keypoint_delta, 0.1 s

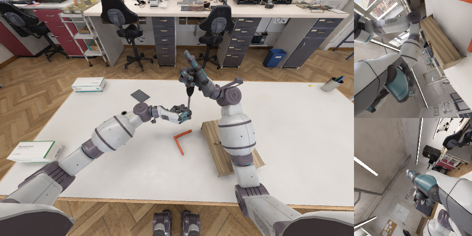R 1 277 384, -83 -27 -48, -45 -16 88, 0, tips 86 116 98, 31 46 90, 7 37 75. L 67 497 425, 82 0 58, -57 17 81, 0, tips 24 -50 133, 28 -66 135, 9 -56 78. Base. Camera 714, 0 81 59, 100 0 0

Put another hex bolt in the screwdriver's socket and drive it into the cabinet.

R500499500500501499500501499t497502501i500501495m501504498 L499496501500505500500509499t500496497i500502499m500500500 B500500500
